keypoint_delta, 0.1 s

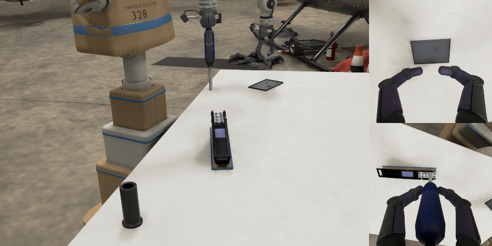R 64 293 1318, 0 100 0, 5 0 100, 26, tips 0 -22 146, 0 21 146. L 340 428 1819, 0 100 0, 70 0 72, 29, tips 0 23 130, 0 -23 131. Base. Camera 558, -2 37 93, 100 6 0

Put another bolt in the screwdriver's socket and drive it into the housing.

R500499500501500515499500485t500515494i500475490 L504530504498499485503499513t500495498i500508497
